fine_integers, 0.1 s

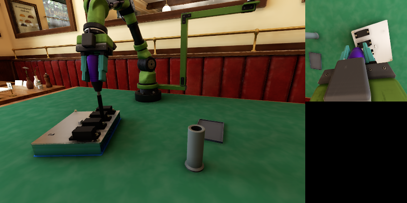R 490 64 217, 36 11 -93, 28 -96 0, 41. Camera 831 410 283, -86 -40 -31, -40 91 -4
49005,6414,21745,-29984,-4301,-5776,4067

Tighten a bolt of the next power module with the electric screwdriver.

48699,6141,20846,-29999,-4303,-5734,123
